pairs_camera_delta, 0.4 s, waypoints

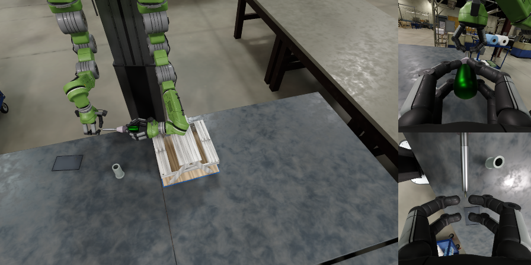R -508 -13 1171, 0 63 78, 1 78 -63, 13, tips 18 -15 130, 18 14 131, -18 14 130, -18 -14 131. L -346 -13 1165, -100 6 1, -5 -85 53, 7, tips 22 11 142, 18 -13 143, -18 -6 141, -18 11 142. Base. Camera 1909, 0 -62 -78

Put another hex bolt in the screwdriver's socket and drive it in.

R: position x=-10 y=+1 z=+0 rotation rx=+0.1 ry=-0.3 rz=-0.4 grip=-1 thumb thumb_x=+0 thumb_y=+0 thumb_z=+0 index index_x=+0 index_y=-1 index_z=+0 middle middle_x=+0 middle_y=+0 middle_z=+0 ring ring_x=+0 ring_y=+1 ring_z=+0 | L: position x=+26 y=+1 z=-1 rotation rx=-0.8 ry=+0.7 rz=+0.1 grip=-7 thumb thumb_x=-5 thumb_y=-14 thumb_z=-8 index index_x=+0 index_y=+27 index_z=-15 middle middle_x=+0 middle_y=+19 middle_z=-12 ring ring_x=+0 ring_y=-26 ring_z=-15 | base forward=+0 left=+0 turn_left=+0.0
